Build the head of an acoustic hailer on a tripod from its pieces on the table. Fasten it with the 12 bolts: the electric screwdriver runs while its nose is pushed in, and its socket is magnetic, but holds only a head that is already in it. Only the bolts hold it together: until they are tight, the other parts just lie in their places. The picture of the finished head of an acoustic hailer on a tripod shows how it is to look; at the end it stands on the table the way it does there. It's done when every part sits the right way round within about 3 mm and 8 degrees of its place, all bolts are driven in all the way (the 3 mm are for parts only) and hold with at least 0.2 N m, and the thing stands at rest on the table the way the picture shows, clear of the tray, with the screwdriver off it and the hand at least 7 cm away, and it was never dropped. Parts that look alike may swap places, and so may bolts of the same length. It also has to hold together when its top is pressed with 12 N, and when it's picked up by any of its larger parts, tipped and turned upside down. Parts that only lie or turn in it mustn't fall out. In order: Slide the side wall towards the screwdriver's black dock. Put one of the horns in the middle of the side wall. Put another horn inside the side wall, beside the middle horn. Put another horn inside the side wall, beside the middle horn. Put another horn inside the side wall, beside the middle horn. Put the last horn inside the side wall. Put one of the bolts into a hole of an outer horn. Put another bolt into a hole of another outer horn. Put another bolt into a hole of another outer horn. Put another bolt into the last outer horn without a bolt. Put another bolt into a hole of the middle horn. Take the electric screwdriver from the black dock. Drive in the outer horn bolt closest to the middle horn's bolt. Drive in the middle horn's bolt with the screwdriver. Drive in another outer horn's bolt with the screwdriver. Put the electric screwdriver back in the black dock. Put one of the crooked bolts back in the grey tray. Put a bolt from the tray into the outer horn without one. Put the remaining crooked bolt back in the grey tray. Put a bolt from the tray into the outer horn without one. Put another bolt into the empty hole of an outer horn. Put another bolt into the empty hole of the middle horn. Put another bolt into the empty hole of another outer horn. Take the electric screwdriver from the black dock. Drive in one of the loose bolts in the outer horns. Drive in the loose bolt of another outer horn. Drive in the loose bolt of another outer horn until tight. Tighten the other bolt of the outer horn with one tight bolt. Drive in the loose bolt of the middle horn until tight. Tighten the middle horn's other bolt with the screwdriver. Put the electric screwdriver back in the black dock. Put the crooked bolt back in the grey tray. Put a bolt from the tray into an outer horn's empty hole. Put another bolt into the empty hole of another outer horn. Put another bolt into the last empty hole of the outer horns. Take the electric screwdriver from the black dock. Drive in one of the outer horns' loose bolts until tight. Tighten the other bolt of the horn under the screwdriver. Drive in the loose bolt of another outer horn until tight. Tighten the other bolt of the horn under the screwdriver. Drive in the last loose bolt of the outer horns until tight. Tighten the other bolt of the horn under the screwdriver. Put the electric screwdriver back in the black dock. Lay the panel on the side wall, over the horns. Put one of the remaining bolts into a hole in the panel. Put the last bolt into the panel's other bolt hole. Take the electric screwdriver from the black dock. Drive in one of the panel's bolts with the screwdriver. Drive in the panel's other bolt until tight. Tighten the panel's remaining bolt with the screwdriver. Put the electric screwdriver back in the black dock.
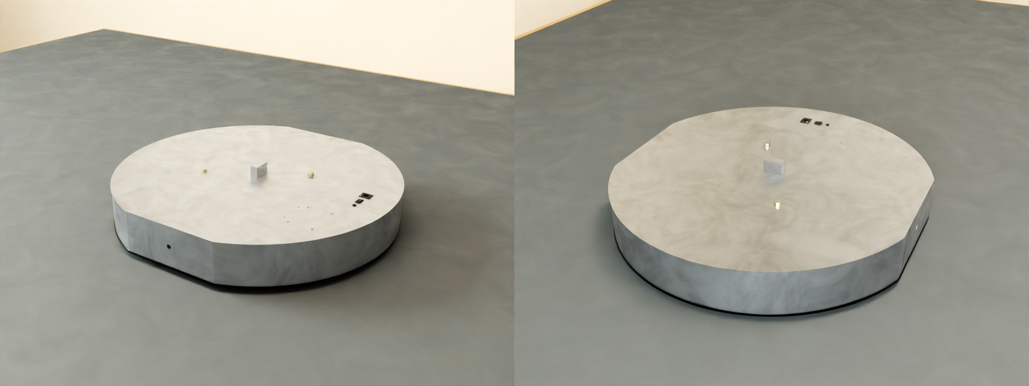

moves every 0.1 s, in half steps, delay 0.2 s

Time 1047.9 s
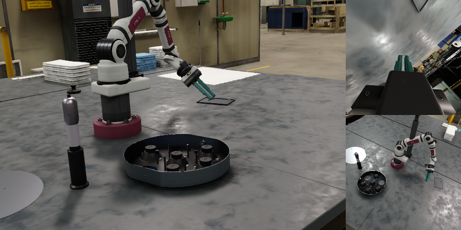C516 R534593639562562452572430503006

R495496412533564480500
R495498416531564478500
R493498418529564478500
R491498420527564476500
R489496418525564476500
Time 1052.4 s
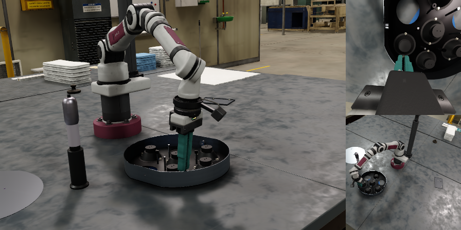C516 R500598476491599509563499578006

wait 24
R502508498
R508528496
R510538495
R508528498
hold
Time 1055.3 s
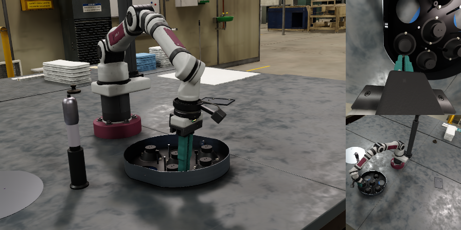C516 R501601475491599509563499578006

hold
hold
hold
hold
R500502498
R500504498
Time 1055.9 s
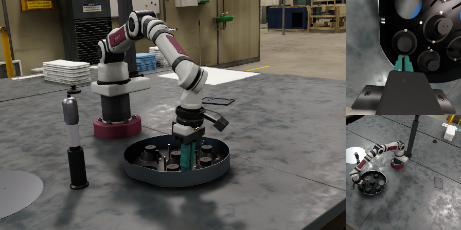C516 R502603475491599509563499578006

R500506500
R500506500
R500506500
R500506500
R500506500
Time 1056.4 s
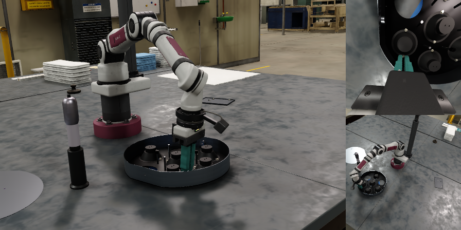C516 R502605475491599509563499578006

R500506500
hold
hold
hold
hold
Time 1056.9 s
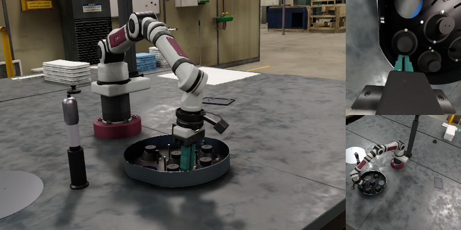C516 R502605475491599509563499578006

hold
R500504500
hold
hold
hold
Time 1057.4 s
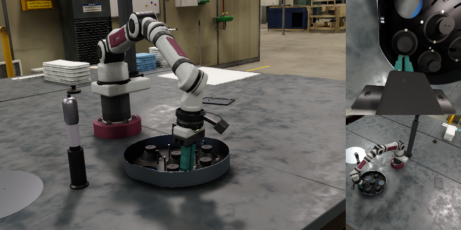C516 R502605475491599509563499578006

hold
hold
R498506500
hold
R498504500
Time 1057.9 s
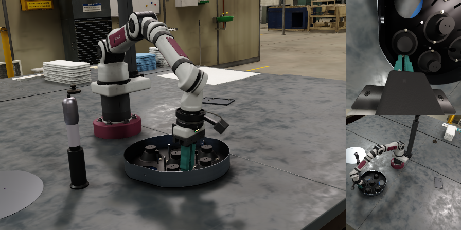C516 R502605475491599509563499578006

hold
hold
hold
R500506500
R500506498
